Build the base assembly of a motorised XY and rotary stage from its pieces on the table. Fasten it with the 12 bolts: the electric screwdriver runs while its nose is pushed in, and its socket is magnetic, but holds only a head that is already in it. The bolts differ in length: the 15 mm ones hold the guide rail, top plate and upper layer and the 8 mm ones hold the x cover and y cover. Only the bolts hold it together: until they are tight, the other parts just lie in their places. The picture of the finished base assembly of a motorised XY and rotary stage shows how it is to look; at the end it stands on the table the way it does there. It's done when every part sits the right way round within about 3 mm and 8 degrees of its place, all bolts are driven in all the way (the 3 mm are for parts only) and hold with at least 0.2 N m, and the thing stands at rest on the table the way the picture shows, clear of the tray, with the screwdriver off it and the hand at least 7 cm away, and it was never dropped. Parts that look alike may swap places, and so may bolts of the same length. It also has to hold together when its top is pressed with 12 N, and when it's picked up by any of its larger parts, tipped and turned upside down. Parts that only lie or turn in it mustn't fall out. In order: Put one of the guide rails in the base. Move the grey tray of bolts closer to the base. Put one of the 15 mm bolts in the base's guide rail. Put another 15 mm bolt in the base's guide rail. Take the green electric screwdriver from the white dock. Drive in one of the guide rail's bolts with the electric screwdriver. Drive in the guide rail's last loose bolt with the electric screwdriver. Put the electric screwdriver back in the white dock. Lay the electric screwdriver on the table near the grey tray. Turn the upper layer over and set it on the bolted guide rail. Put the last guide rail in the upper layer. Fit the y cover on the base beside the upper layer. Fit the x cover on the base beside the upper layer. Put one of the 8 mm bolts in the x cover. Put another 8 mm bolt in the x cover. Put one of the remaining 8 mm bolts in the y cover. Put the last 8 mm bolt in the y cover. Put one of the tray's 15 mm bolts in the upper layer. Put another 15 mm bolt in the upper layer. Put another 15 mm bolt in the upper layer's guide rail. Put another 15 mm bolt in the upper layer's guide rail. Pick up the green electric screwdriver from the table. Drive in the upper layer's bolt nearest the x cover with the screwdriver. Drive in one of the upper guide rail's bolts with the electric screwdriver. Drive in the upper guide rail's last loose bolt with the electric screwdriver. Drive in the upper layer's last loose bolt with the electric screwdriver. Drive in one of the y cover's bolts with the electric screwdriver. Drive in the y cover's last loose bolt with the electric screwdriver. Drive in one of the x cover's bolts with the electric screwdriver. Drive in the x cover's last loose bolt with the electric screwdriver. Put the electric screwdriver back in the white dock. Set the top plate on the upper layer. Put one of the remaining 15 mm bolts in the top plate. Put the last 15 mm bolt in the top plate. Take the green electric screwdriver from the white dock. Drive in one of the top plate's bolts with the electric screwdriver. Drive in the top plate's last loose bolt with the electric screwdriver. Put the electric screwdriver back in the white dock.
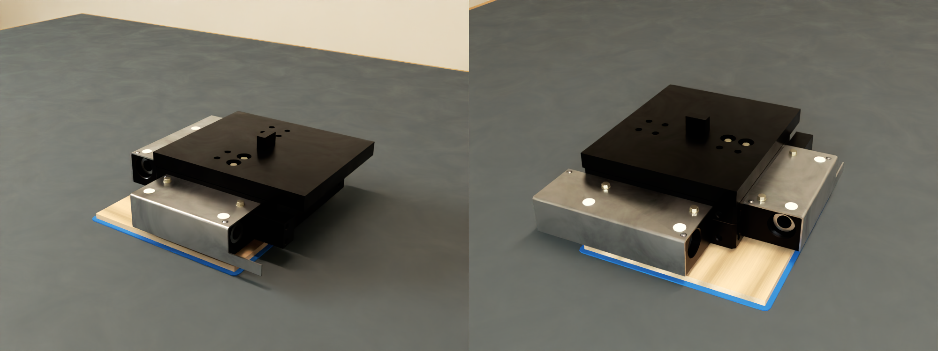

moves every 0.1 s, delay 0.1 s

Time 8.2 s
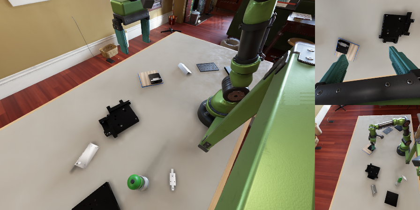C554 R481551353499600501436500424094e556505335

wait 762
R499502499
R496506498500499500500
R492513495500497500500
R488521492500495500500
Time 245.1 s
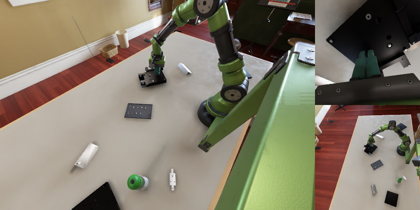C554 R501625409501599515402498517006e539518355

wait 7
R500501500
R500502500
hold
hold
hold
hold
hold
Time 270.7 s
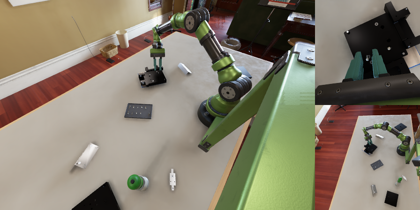C554 R502620411502584446400500496023e540540383

R502502500497500500500
R502503500496500499500
R502503500496499499500
R501503500497499500500
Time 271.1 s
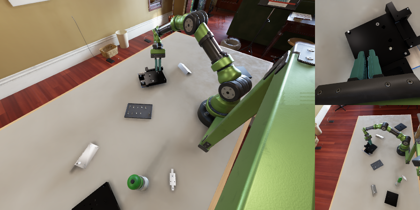C554 R502621411502581442400500496011e540542385

R501503500498500500500
R500503500
R500504500
R500503500
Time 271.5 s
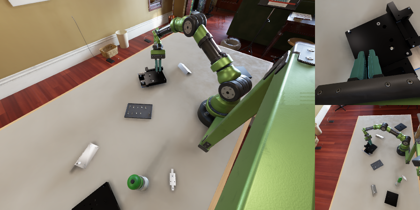C554 R503622412503580440400500496011e540545387

R500502500
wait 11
R500500500500500500489
hold
hold
hold
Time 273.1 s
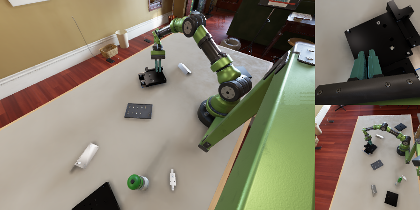C554 R503623412503580440400500496011e539545387

hold
hold
hold
hold
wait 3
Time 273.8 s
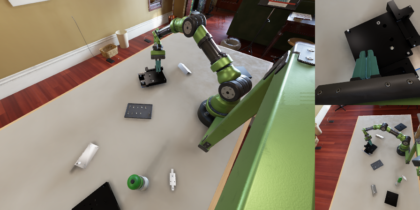C554 R503623412503580440400500496005e539545387

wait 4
R500499500
R500498500501500500500
R500498500503500500500
R500499500505500501500
R500499500507500501500
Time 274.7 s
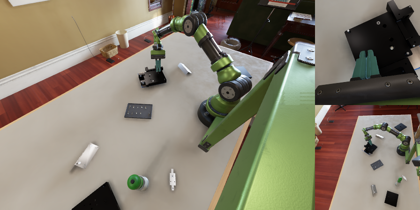C554 R503623411503582442400500496005e539544386

R500499499509500500500
R500499499510500500500
R500500499511500500500
R499500499511500501500
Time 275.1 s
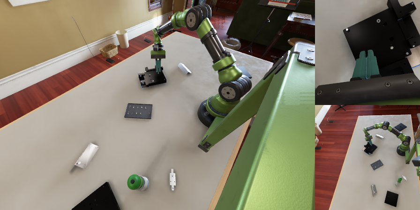C554 R503622411502589454400500496005e540537381

R499499499511500501500
R500499499511500500500
R500500498510500500500
R500500498510500500500
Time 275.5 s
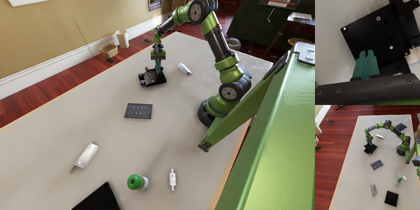C554 R502622411501595470400500496005e540529374

R500500499511500500500
R499500499511500500500
R499500499510500500500
R500500499510500501500
